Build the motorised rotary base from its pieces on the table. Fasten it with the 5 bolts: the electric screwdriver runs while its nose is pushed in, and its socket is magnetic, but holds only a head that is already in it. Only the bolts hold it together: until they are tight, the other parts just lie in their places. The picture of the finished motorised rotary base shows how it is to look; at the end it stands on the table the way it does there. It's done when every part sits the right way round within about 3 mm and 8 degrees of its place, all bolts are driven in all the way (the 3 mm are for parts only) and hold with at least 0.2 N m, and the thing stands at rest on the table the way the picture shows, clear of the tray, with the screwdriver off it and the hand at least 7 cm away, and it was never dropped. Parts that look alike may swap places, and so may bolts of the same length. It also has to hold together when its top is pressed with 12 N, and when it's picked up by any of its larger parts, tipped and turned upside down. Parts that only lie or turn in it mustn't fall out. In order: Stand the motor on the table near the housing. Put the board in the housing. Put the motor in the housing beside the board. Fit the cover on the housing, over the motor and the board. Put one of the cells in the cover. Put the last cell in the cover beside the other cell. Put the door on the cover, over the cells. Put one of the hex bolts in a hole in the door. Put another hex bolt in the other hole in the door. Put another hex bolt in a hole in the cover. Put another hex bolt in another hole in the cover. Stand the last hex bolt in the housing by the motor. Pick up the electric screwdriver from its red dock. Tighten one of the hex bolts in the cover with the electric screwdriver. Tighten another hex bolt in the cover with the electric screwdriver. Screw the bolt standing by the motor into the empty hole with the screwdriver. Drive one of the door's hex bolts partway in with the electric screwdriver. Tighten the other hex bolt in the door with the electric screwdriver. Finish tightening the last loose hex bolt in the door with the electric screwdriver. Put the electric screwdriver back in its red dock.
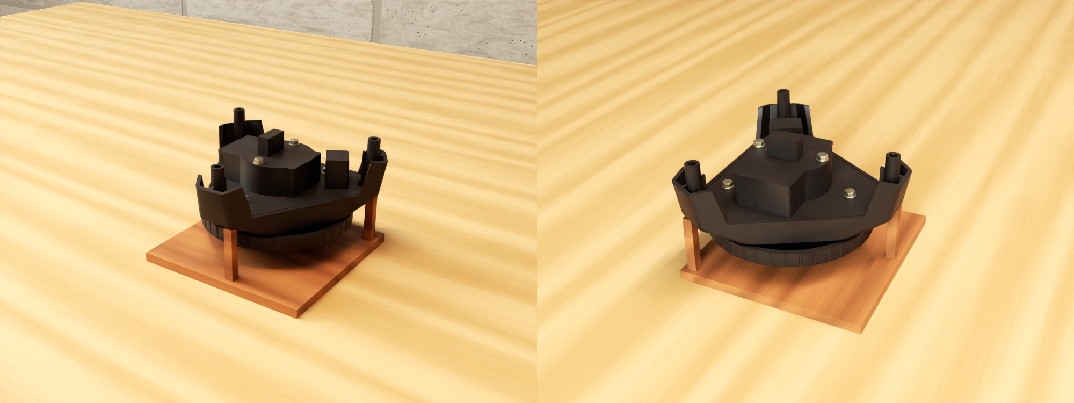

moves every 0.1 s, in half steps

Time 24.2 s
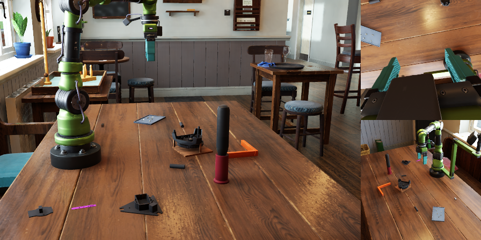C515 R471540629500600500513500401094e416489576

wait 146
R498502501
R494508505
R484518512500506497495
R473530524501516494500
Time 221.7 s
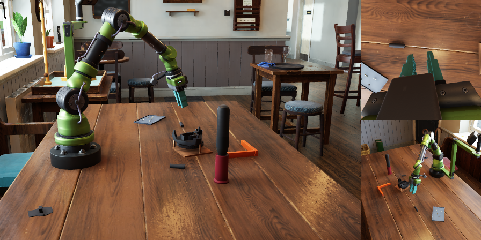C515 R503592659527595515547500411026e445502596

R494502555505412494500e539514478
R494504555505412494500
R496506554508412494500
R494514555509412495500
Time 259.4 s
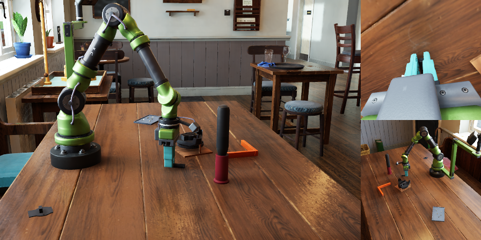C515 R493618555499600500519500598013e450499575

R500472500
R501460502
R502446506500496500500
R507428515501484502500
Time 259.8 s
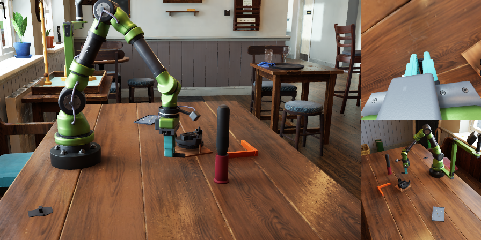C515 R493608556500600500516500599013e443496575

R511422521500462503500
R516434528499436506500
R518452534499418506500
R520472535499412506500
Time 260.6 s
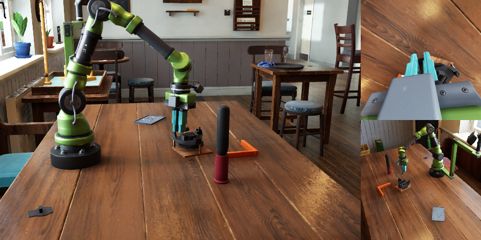C515 R500594571496600493414500551013e437494576

R520502535495410504500
R518500534494412502500
R518498534494412499500
R520500535494410499500
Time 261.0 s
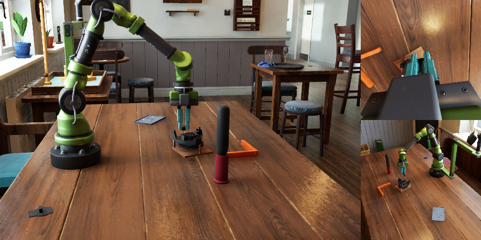C515 R504594578502599487401500485013e439494578

R520500535494410499500
R518500534495410496500
R517500532496410495500
R518500534496410495500
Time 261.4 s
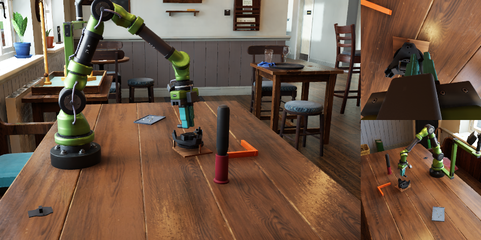C515 R508594585513599489434500425013e438494578

R520500535496412495500
R518502537496412495500
R518504537498410494500
R518506534501410494500
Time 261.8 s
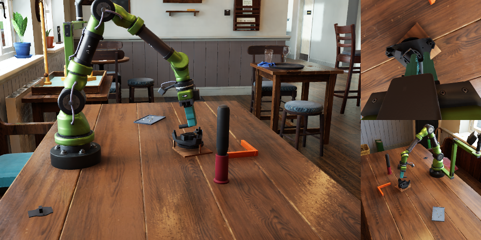C515 R512595593522598499496500400013e439494577

R517510532501418494500
R516514531501430494500
R511516524500450497500
R507514515502476499500
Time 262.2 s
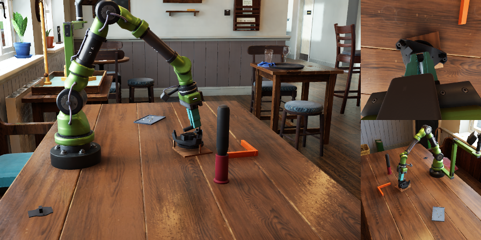C515 R516598599522597510540500408013e443496574

R505510509
R502506503
R500502500500500500500
hold
hold
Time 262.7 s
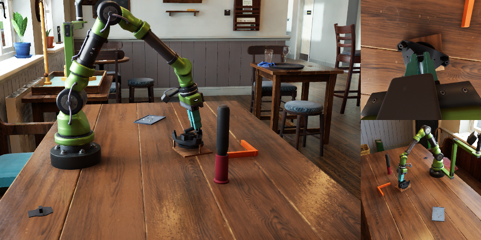C515 R516599600523597510541500409013e444496574

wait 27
R500502500
R500510500498498501500
R500518500
R500520500
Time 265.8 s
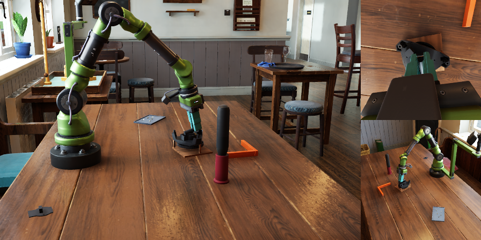C515 R516601600522597510542500409013e446497574

R500520500
R497514500
R497506500
R497500500
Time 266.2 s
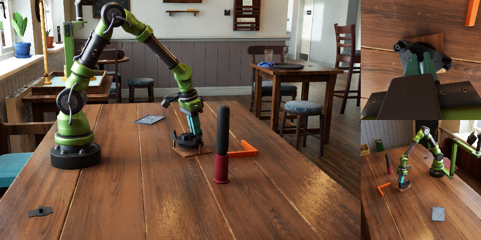C515 R516604600522597510542500409013e447498574

R496498498
hold
R499500498500500500500
hold
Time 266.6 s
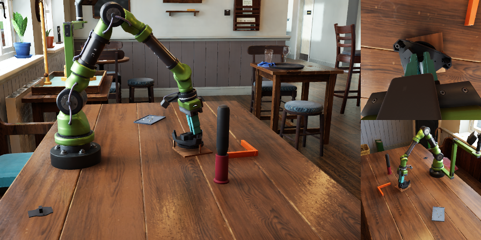C515 R515604599522597510542500409013e447498574

hold
R500502500500500500515
R500502500500500500507
hold
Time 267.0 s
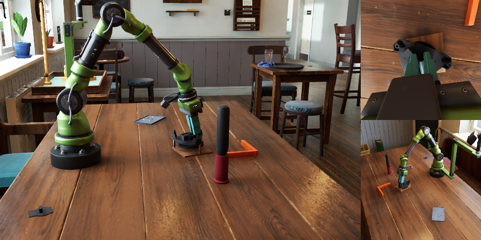C515 R515604599523597510542500409021e447498574

hold
hold
hold
hold
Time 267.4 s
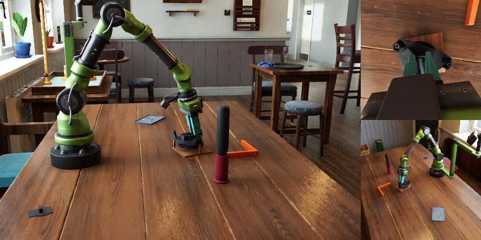C515 R515604599523597510542500409020e447498574

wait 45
R500494500
R500484500
R501478494
R501476482
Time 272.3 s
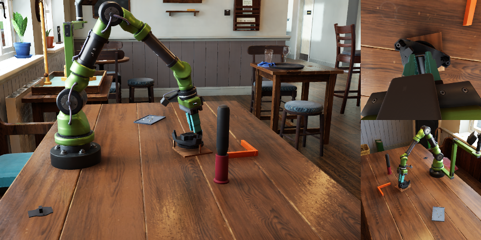C515 R515601599523597510542500409020e445497574

R501476462500504500500
R498482436498510501500
R495488415498516504500
R493490405498522504500
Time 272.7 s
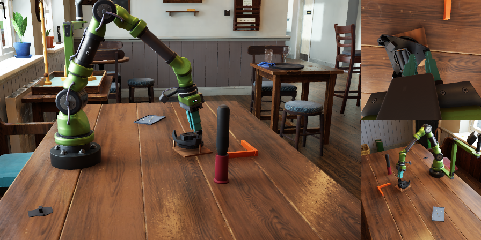C515 R515597586522597508536500407020e441495570

R489492400498526504500
R483496399498528504500
R479498400501528504500
R473498402501528504500
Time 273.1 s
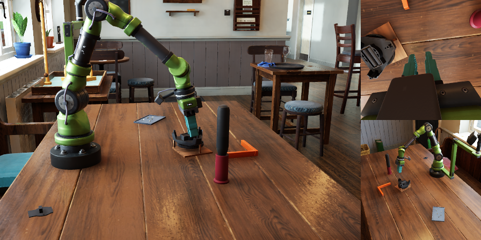C515 R511596564520598503516500401020e437493566

R469498403498526504504
R464500404498526504500
R459500408499528506500
R455500408499528506500
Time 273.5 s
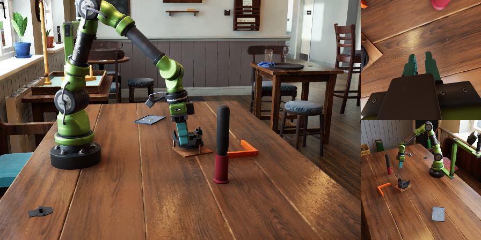C515 R503596543517599499495500400020e434493562

R451500409499526506504
R446500413501526504500
R441500417501528504500
R437500417501528504500
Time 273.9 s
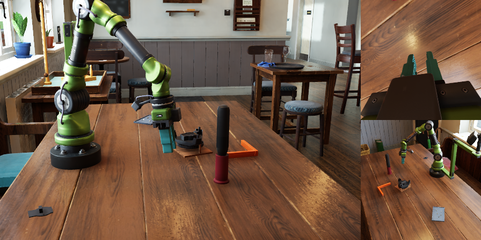C515 R491595523513599497474500403024e431492559

R434500420501528504500
R432500424501526504503
R428500429501526504500
R423500433501528504500
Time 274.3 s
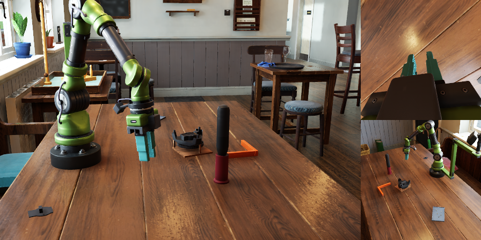C515 R476595507510599495455500411024e429492556

R421500437501528504500
R418502439501528504495
R416502443504528505500
R413500449504528505500
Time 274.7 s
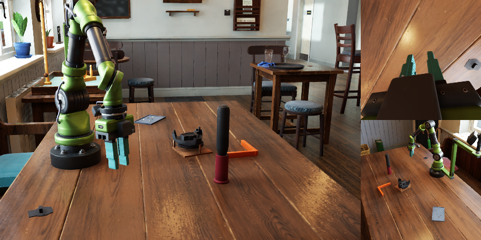C515 R458596493506600496437500422022e427493552

R411500453501528504500e500504487
R407502458502530503500
R406504463502530503500e508508481
R404510467504528505500e517512477
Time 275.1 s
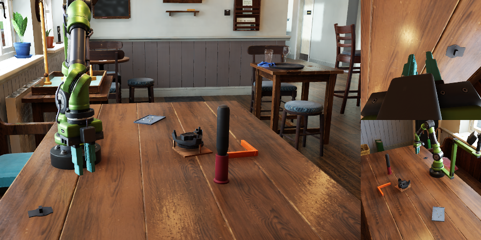C515 R437596484502600497421500439022e427494548

R408518472504528505500e521516469
R406526476504528502500e525522461
R417534483503522500500e529526455
R434542490501512502500e530530457
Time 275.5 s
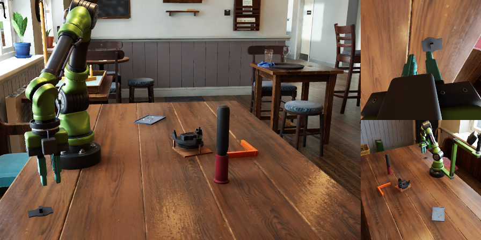C515 R418602479501600500411501455022e432498540

R455542494500506503500e525528463
R478530497
R492516499e511510489
R498506501
